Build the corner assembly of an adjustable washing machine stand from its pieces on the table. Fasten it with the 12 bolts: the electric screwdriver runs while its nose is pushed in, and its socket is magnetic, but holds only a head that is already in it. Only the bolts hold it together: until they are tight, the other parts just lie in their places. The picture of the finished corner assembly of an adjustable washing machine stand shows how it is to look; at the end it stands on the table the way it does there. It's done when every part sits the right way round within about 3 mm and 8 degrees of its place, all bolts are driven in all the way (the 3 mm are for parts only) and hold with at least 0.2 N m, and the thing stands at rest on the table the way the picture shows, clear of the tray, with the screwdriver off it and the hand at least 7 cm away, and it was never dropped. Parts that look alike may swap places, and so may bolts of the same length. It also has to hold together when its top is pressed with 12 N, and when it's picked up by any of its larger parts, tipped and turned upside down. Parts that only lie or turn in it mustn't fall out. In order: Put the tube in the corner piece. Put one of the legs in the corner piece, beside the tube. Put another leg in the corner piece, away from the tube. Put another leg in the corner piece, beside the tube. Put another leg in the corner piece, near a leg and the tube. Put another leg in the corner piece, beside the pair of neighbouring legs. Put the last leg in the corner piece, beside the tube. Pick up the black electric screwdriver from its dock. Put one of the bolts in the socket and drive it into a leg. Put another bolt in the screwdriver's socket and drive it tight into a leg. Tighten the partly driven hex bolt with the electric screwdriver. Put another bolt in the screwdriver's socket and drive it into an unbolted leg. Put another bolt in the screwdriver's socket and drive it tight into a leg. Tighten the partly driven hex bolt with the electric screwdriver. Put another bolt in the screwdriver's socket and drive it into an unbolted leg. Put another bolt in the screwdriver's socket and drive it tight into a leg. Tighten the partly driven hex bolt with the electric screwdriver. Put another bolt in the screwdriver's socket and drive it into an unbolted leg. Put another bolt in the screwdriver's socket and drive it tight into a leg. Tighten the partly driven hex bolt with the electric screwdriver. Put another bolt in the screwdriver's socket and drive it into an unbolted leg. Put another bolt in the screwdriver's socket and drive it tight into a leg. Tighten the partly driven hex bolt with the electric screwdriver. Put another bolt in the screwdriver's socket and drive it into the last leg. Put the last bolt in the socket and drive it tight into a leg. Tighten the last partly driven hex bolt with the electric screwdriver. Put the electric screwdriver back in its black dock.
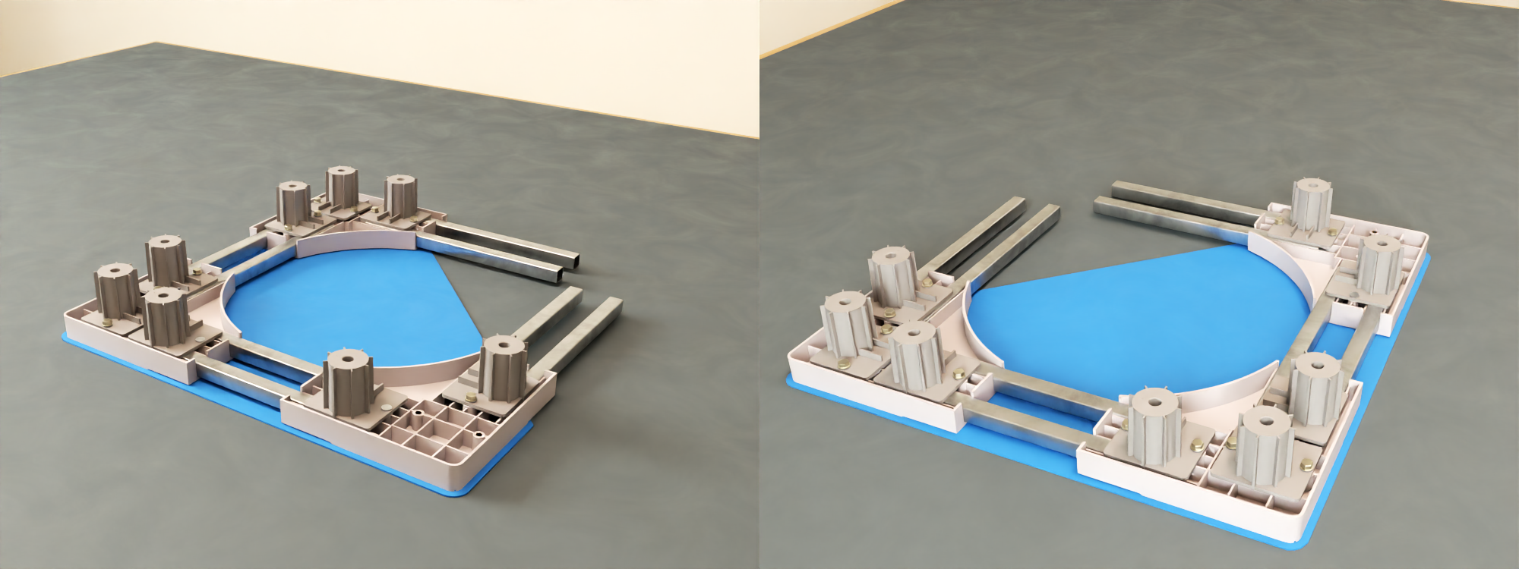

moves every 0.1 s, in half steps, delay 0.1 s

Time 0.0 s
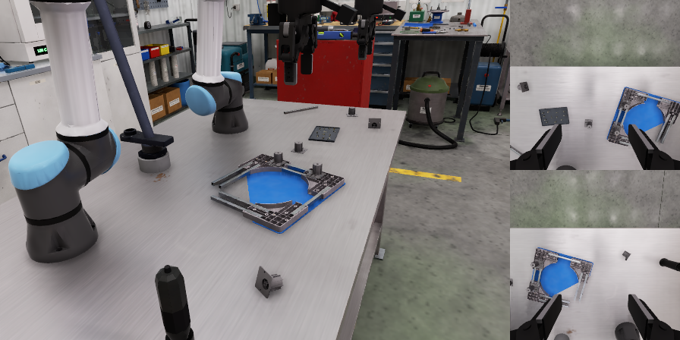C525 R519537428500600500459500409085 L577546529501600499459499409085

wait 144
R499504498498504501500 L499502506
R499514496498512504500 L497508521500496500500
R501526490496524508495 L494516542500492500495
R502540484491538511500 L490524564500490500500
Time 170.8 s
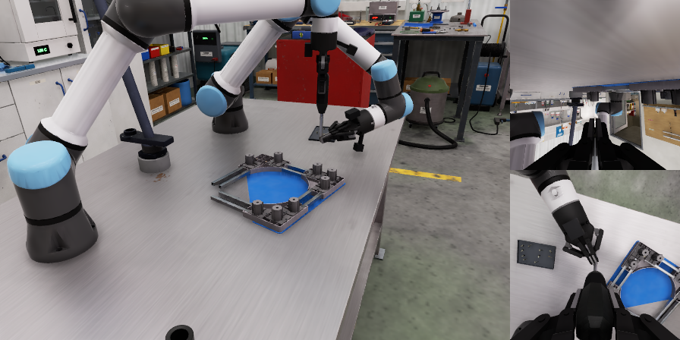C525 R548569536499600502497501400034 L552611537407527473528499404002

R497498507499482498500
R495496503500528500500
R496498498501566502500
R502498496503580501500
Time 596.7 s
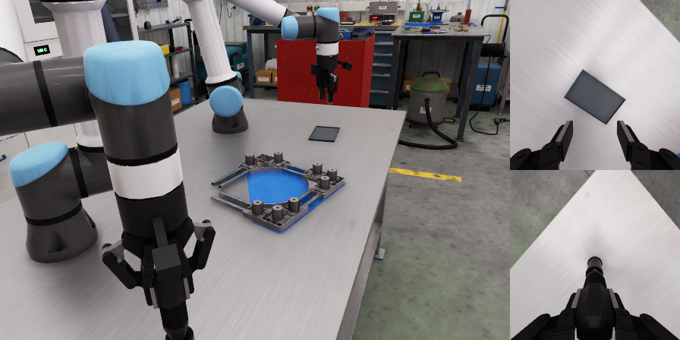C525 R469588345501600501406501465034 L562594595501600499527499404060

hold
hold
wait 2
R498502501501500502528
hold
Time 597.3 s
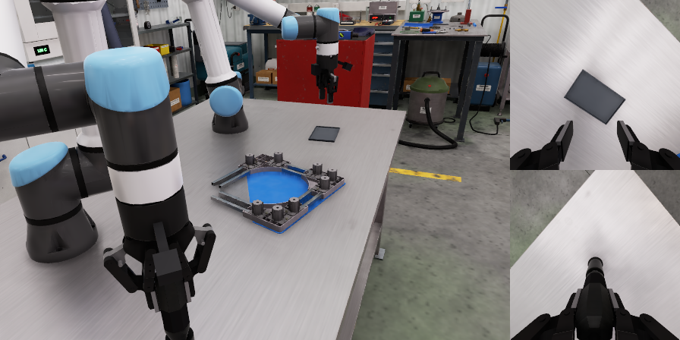C525 R469588345501600501406501465034 L562594595501600499527499404060

hold
R500498500
hold
hold
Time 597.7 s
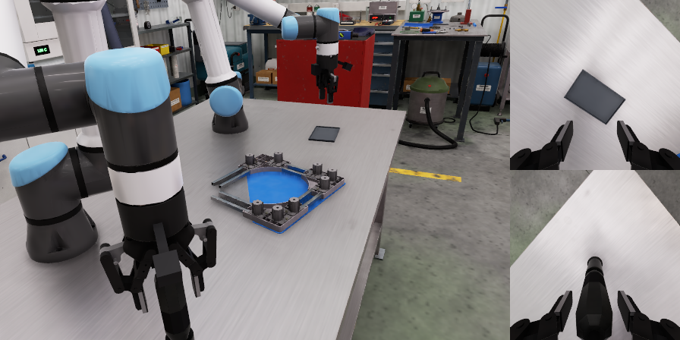C525 R469588345501600501406501465062 L562594595501600499527499404060

R500496500
R500484500
R500466500
R500446500
R500430500
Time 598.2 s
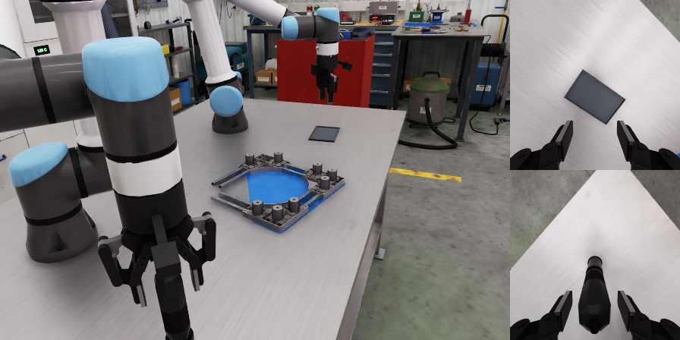C525 R469584345501600501406501465062 L562594595501600499527499404060

R500424500
R500432500
R499450498
R501466497
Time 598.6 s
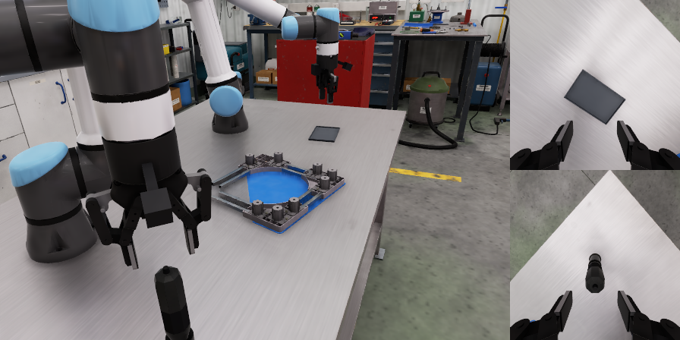C525 R469569345501600501406501465062 L562594595501600499527499404060

R502484499
hold
R500502500
hold
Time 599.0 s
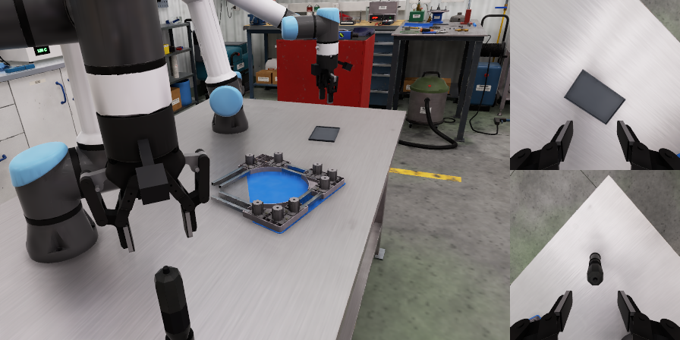C525 R469564345501600501406501465062 L562594595501600499527499404060

hold
hold
hold
hold
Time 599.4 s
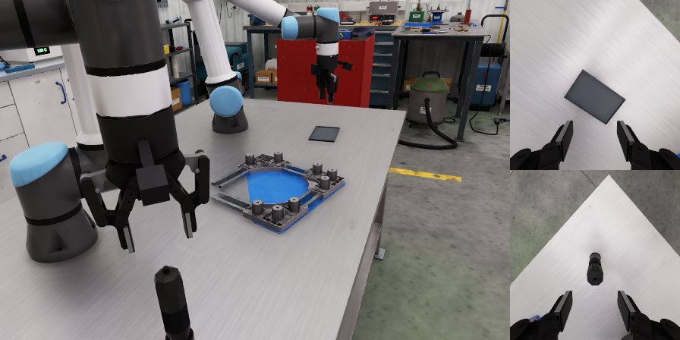C525 R469564344501600501406501465062 L562594595501600499527499404060

hold
hold
hold
hold
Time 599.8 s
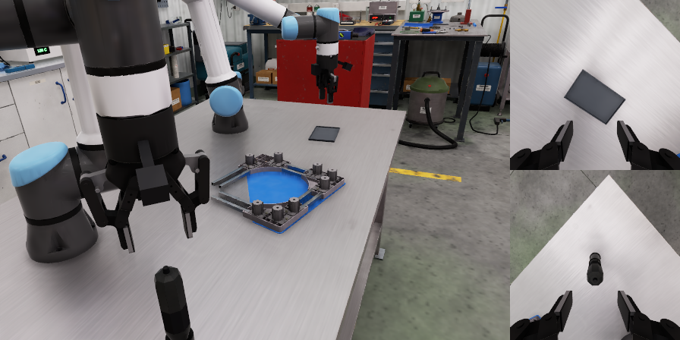C525 R469564344501600501406501465062 L562594595501600499527499404060

done
